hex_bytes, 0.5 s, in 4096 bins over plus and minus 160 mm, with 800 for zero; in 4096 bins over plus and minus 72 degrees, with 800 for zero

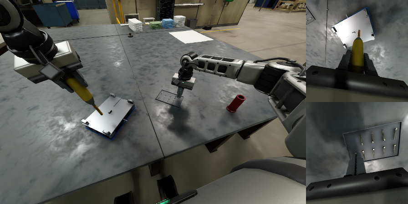R 153 429 455, -4 100 -4, -91 -2 42, 2. L -242 212 270, -2 96 30, -87 13 -47, 34. Base. Head -18 47. Camera 459, 0 73 68, 100 0 0

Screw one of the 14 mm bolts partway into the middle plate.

BE6A507286F7A4F9B9FFF90B38B7D5996848782FFF800800800800800
